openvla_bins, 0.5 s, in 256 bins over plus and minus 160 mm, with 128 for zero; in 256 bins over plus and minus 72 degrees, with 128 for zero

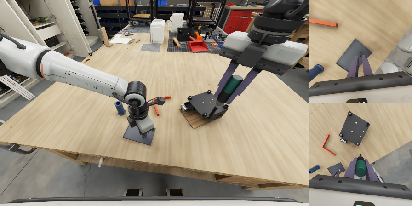R 226 -22 335, 0 67 74, 67 56 -50, 30. L -55 148 493, 0 67 74, 54 63 -57, 15. Base. Head 0 48. Camera 507, 0 -67 -74

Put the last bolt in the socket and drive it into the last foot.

128 128 128 128 128 128 0 128 137 138 128 128 128 29 128 128 128 128 128
